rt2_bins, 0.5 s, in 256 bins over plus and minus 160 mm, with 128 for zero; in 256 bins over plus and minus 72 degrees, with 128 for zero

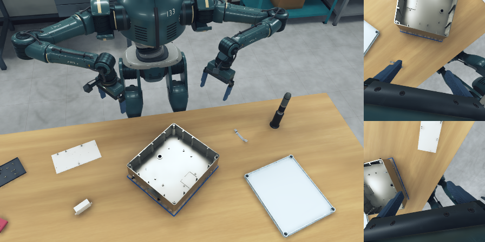R 350 -216 1024, 0 0 -100, -79 -62 0, 110. L 353 211 1025, 17 -20 -97, -78 -62 -1, 110. Base. Camera 1215 -150 1978, -60 16 -79, 20 98 4

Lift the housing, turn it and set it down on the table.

0 137 135 119 128 128 128 30 151 119 118 128 128 128 31 128 128 128
